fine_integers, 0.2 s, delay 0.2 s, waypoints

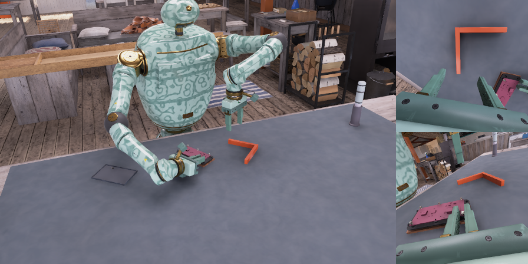R 537 -144 792, -34 91 -24, 94 35 0, 11. L 485 53 864, -1 0 -100, 34 -94 0, 68. Base. Camera 1531 -666 1503, -78 41 -47, 49 87 -5
53735,-14385,79218,-10812,-15571,-8553,1127,48487,5284,86365,-30913,-5466,84,6815,0,0,0

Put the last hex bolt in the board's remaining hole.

53735,-14385,80218,-10846,-15609,-8511,1727,48490,5258,86354,-31009,-5367,175,6821,-7,46,6
